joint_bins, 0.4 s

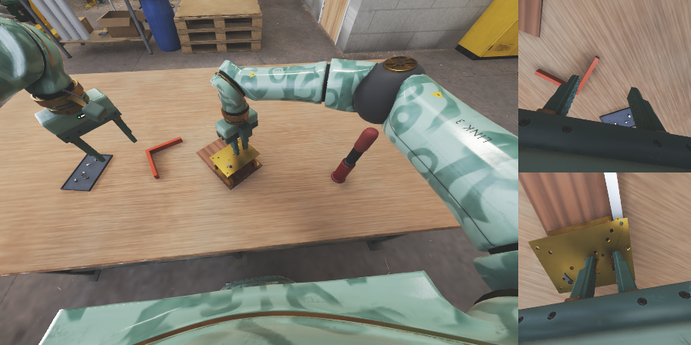R joints 99 3 -101 69 -117 95 1, 544 21 83, -1 0 -100, 60 -80 0, 25. L joints 85 60 -63 107 132 -131 -42, 489 322 182, 0 0 -100, -71 70 0, 70. Torso joints 247. Base. Camera 175 -6 507, 54 -5 -84, -9 -100 0

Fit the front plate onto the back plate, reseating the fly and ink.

127 127 127 126 129 128 125 0 128 128 128 128 128 128 128 163 128 128 128 128
